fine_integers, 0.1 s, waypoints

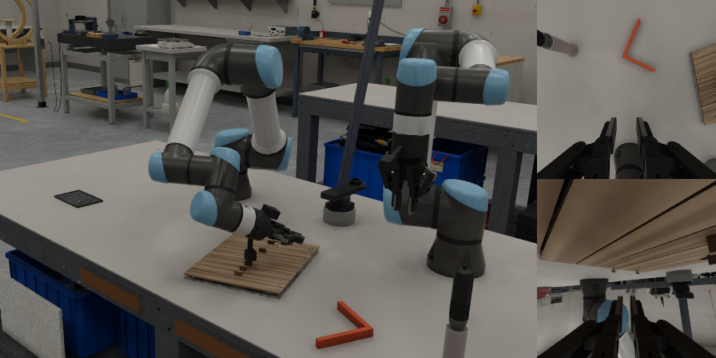R 357 105 81, -85 33 -41, -39 -92 7, 10. L 399 432 270, 1 1 -100, 0 -100 -1, 28. Camera 1555 1043 698, -72 -62 -29, -66 75 3
35750,10453,8051,-24527,5588,16015,1008,39870,43186,27048,-31305,11,-195,2770

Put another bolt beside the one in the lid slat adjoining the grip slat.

36451,3933,9289,-24649,8198,15308,1012,39883,43191,27060,-31324,-73,-201,2770
